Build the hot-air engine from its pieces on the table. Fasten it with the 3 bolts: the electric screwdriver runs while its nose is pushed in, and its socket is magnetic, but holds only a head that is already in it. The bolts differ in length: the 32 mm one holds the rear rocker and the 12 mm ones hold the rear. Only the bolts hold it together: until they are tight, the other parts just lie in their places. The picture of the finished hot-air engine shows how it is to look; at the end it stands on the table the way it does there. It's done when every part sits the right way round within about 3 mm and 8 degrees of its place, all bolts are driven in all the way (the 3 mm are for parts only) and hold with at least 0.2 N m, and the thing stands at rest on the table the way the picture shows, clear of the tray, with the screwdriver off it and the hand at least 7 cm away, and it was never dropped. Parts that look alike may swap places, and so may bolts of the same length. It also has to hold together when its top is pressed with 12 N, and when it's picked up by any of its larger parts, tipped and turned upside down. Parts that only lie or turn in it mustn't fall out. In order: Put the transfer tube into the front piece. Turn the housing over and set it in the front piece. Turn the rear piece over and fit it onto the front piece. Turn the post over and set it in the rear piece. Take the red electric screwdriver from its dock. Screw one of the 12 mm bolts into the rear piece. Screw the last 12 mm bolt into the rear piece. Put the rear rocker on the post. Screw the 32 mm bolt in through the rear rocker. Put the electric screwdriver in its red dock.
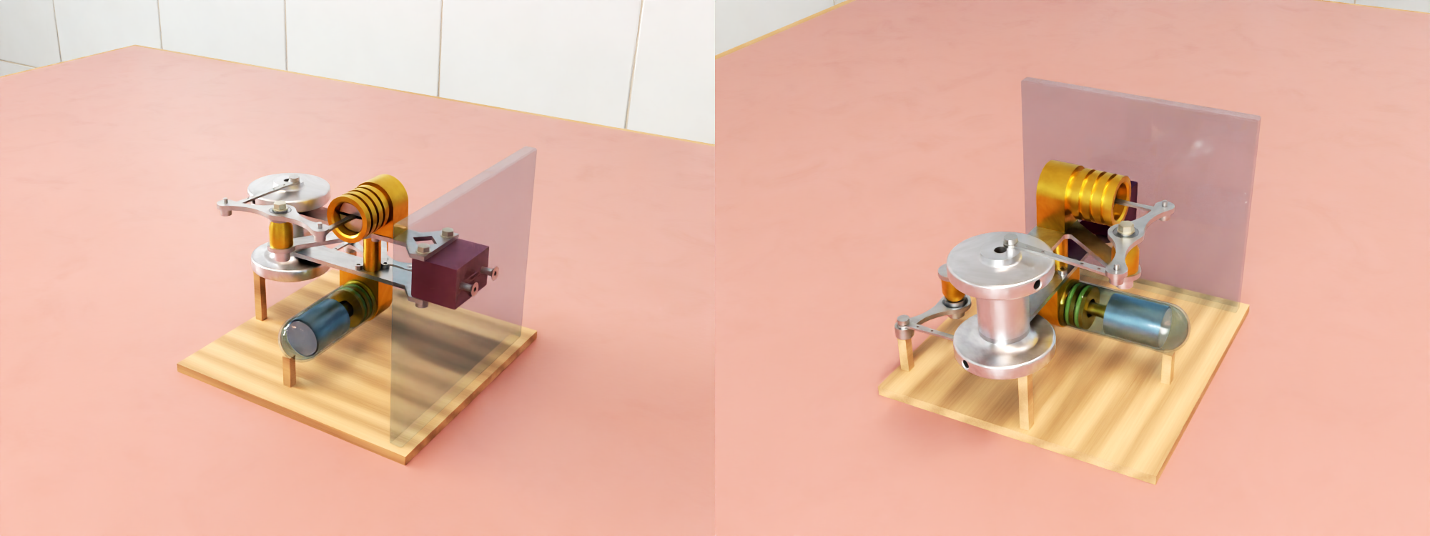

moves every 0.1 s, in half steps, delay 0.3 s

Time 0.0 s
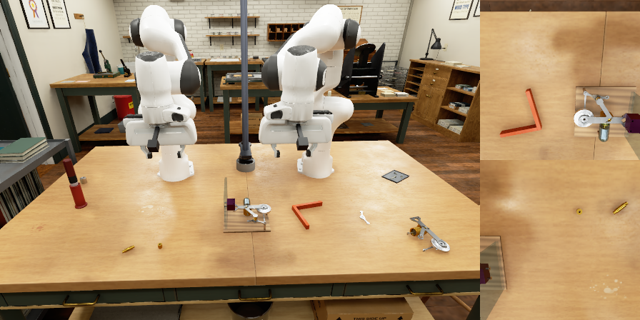C526 R438590439500600500400500498080e415505553 L533587433500600500400500498080e582509539

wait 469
R498504500500496500460
R494510499500490498460
R488520495502482496460
R481528492503474494469
R477536492503468492500
R475538492503464492500
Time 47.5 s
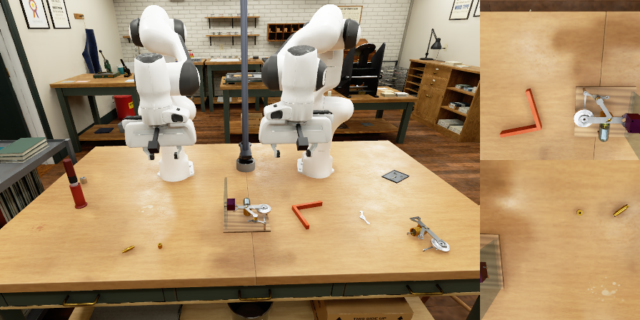C526 R436592439501600500400501491049e415505552 L533587433500600500400500498080e582509539

R475540490503462492500
R475542490503462492500
R475542488501462492500
R475542488501462492500
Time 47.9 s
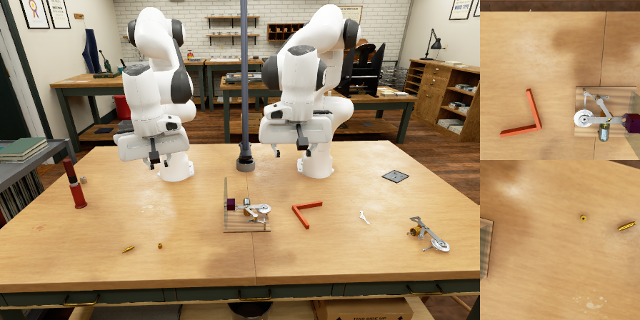C526 R431601437507600505408509463032e414506546 L533587433500600500400500498080e582509539

R475542490501462490500
R475540490501462490500
R475540490501464490500
R475542490501464490500
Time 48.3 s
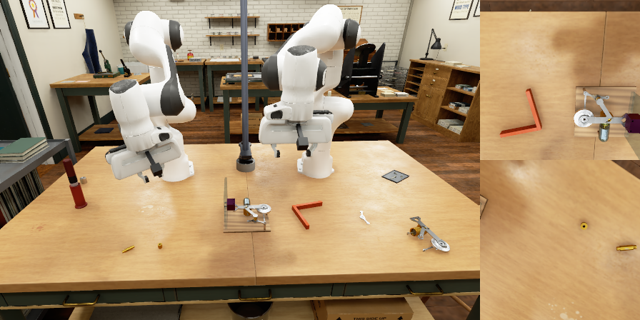C526 R426609435512599508421514441032e413507539 L533587433500600500400500498080e582509539

R473542490499462490500
R473542490499462488500
R475542490499464488500
R477542490499464486500
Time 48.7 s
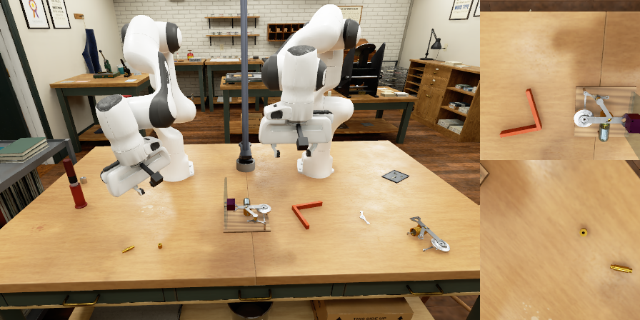C526 R421618433517598513444521419032e413510532 L533587433500600500400500498080e582509539

R479540490497464486500
R475540490497464486500
R473540490497464488500
R473542490497464486500
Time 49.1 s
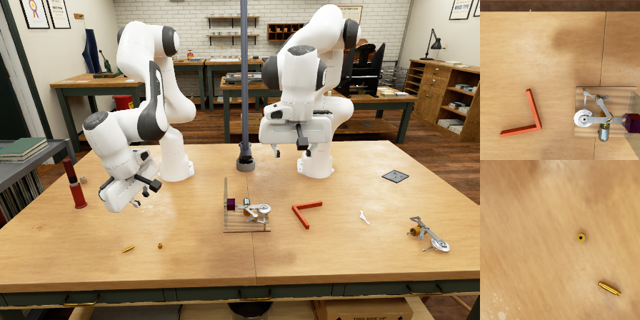C526 R416626431522596517467524409032e411513524 L533587433500600500400500498080e582509539

R475542490497464486500
R475544490497464486500
R475542490495464484500
R473544490495466484500
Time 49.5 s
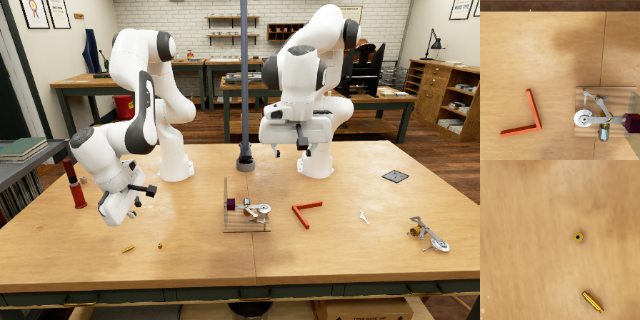C526 R411634429526594521495523403032e409517515 L533587433500600500400500498080e582509539

R473544490495466484500
R475542490494466482500
R473540490492466483500
R473540490492466483500
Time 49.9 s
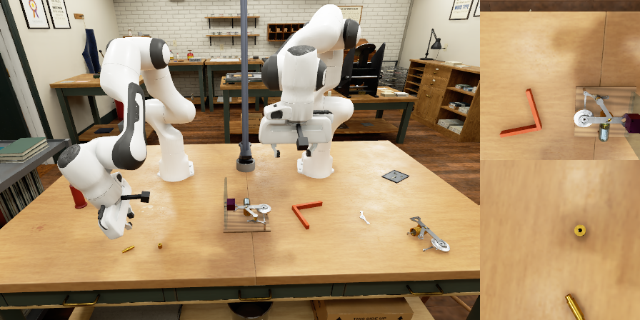C526 R405643427530592525523519405032e405523508 L533587433500600500400500498080e582509539

R475542490492466483500
R477540492494468482500
R481536492495472486500
R483528491495478488500
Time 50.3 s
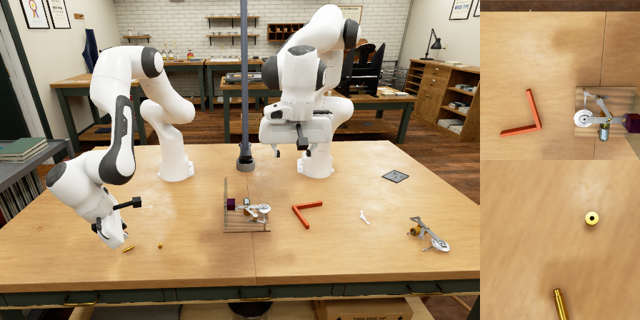C526 R400652425535589529549509413032e400530501 L533587433500600500400500498080e582509539

R490520495497482490500
R490514497497488494500
R494510497498494496500
hold
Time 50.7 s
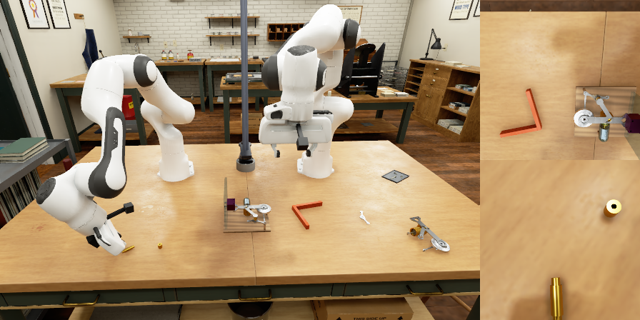C526 R397658423537587533565501424032e396536497 L533587433500600500400500498080e582509539

R500502500500500500500
hold
hold
hold
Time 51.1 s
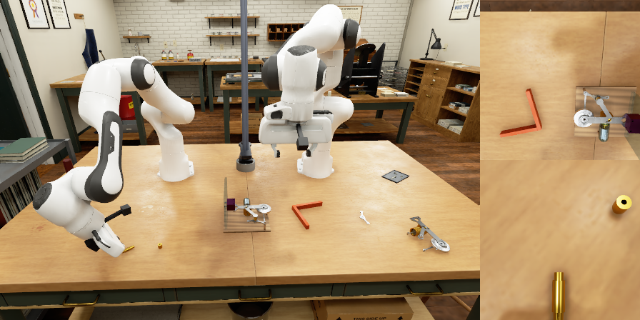C526 R396659423538586533566500425032e395537496 L533587433500600500400500498080e582509539

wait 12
R502506502
R507520507
R511532513
R511534513500502500500
R509528511
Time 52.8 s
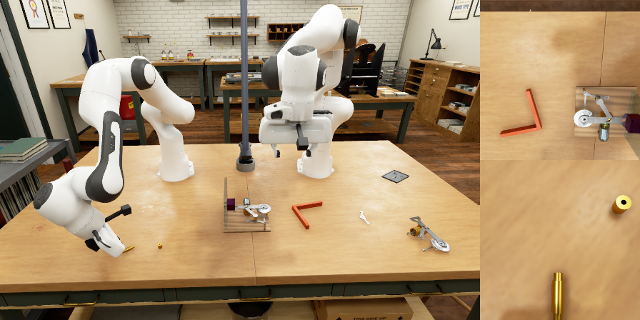C526 R396661423538587533566500425032e395538495 L533587433500600500400500498080e582509539

R509522507
R507516505
R504512504
R502506504500500500495
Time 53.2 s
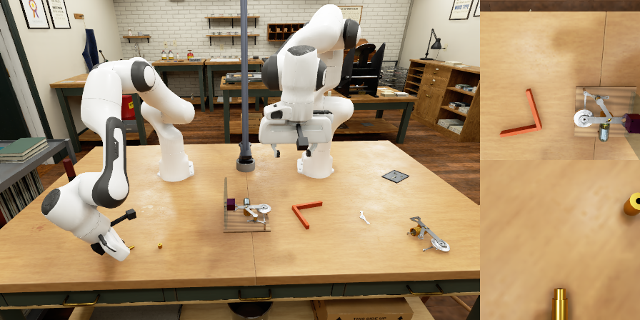C526 R398667426538586533566500425032e395539494 L533587433500600500400500498080e582509539

hold
hold
R500500500500500500495
hold
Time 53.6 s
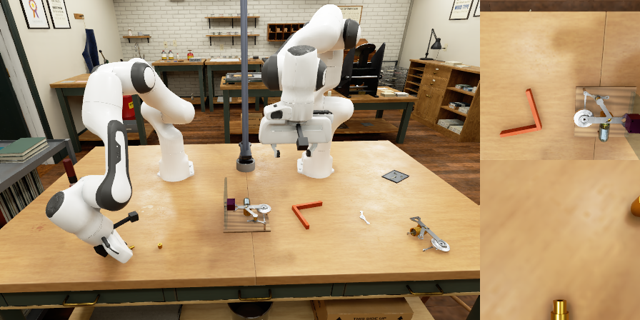C526 R399669426538586533566500425032e395540494 L533587433500600500400500498080e582509539

R500500500500500500495
hold
R500500500500500500495
hold
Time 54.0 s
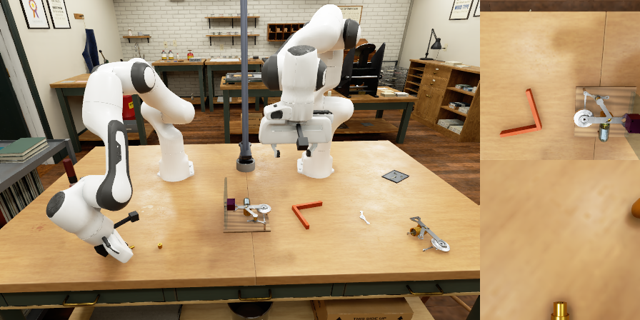C526 R399668426538586533566500425018e395540494 L533587433500600500400500498080e582509539

R500500500500500500496
hold
hold
hold
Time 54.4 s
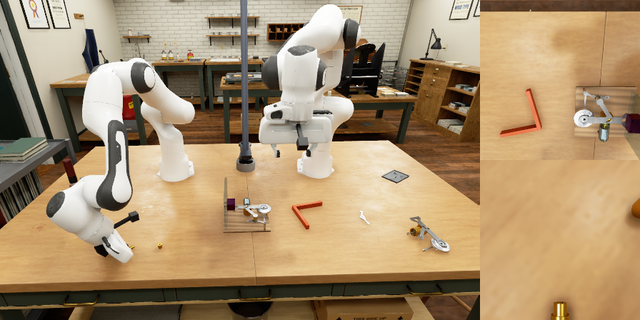C526 R399668426538586533566500425011e395540494 L533587433500600500400500498080e582509539

R500500500500500500497
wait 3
Re455504510
hold
hold
R504500500 L502500500
R496500500
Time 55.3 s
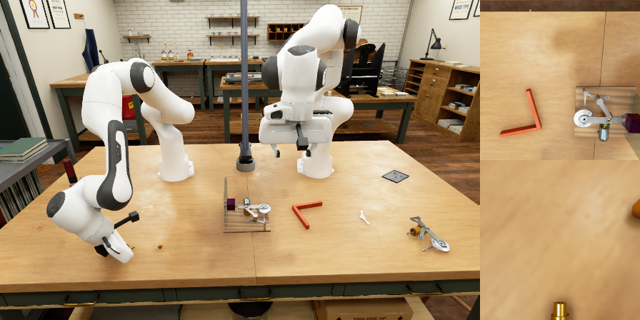C526 R399669426538587533566500424011e389540495 L533587433500600500400500498080e582509539

L500500500
hold
hold
hold
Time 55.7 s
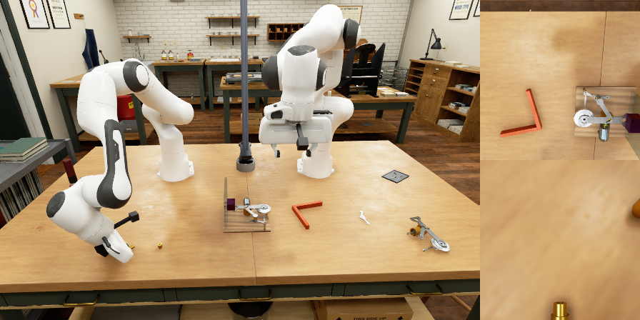C526 R399668426538586533566500425011e389541495 L534587433500600500400500498080e582509539

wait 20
R500500500500500500495
R500488500
R500470502
R506444501498500502500
R516424503496500502500
